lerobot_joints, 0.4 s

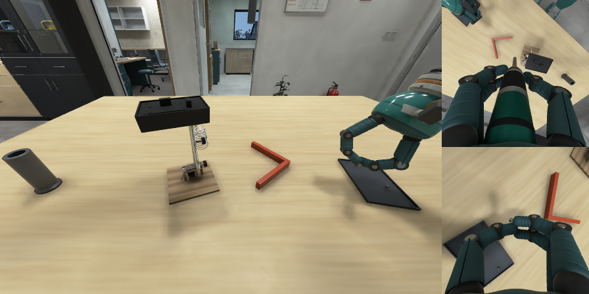R joints 46 70 -43 95 101 -75 -27, 429 -277 80, -9 44 -89, 61 73 30, 0, tips 0 -5 128, 12 5 130, -12 4 130. L joints 125 29 -75 65 115 -102 7, 462 -40 425, -1 -1 -100, -51 86 0, 23, tips 0 20 144, 12 -20 145, -12 -21 146. Torso joints 475. Base. Head 0 35. Camera 196 0 285, 82 0 -58, 0 -100 0
{"right_j1.pos": 46.3, "right_j2.pos": 69.6, "right_j3.pos": -43.4, "right_j4.pos": 95.2, "right_j5.pos": 101.2, "right_j6.pos": -74.7, "right_j7.pos": -26.9, "right_grip.pos": 0, "right_thumb_x.pos": 0.0, "right_thumb_y.pos": -5.1, "right_thumb_z.pos": 128.5, "right_index_x.pos": 11.5, "right_index_y.pos": 4.7, "right_index_z.pos": 129.6, "right_middle_x.pos": -11.5, "right_middle_y.pos": 4.5, "right_middle_z.pos": 129.9, "left_j1.pos": 125.1, "left_j2.pos": 29.3, "left_j3.pos": -75.1, "left_j4.pos": 65.4, "left_j5.pos": 114.6, "left_j6.pos": -102.0, "left_j7.pos": 7.2, "left_grip.pos": 18, "left_thumb_x.pos": 0.0, "left_thumb_y.pos": 19.8, "left_thumb_z.pos": 144.3, "left_index_x.pos": 11.5, "left_index_y.pos": -19.9, "left_index_z.pos": 145.5, "left_middle_x.pos": -11.5, "left_middle_y.pos": -20.7, "left_middle_z.pos": 145.8, "t1.pos": 475.2, "forward.pos": 0.0, "left.pos": 0.0, "turn_left.pos": 0.0, "pan.pos": 0.1, "tilt.pos": 35.1}

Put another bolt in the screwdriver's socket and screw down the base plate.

{"right_j1.pos": 46.3, "right_j2.pos": 66.0, "right_j3.pos": -40.2, "right_j4.pos": 91.3, "right_j5.pos": 115.6, "right_j6.pos": -73.7, "right_j7.pos": -6.6, "right_grip.pos": 0, "right_thumb_x.pos": 0.0, "right_thumb_y.pos": -3.3, "right_thumb_z.pos": 127.3, "right_index_x.pos": 11.5, "right_index_y.pos": 3.2, "right_index_z.pos": 129.4, "right_middle_x.pos": -11.5, "right_middle_y.pos": 3.6, "right_middle_z.pos": 129.2, "left_j1.pos": 125.2, "left_j2.pos": 29.3, "left_j3.pos": -75.1, "left_j4.pos": 65.4, "left_j5.pos": 114.7, "left_j6.pos": -102.1, "left_j7.pos": 7.2, "left_grip.pos": 6, "left_thumb_x.pos": 0.0, "left_thumb_y.pos": -4.8, "left_thumb_z.pos": 133.1, "left_index_x.pos": 11.5, "left_index_y.pos": -1.4, "left_index_z.pos": 138.3, "left_middle_x.pos": -11.5, "left_middle_y.pos": 0.3, "left_middle_z.pos": 136.9, "t1.pos": 475.2, "forward.pos": 0.1, "left.pos": 0.1, "turn_left.pos": 0.0, "pan.pos": 0.1, "tilt.pos": 35.1}
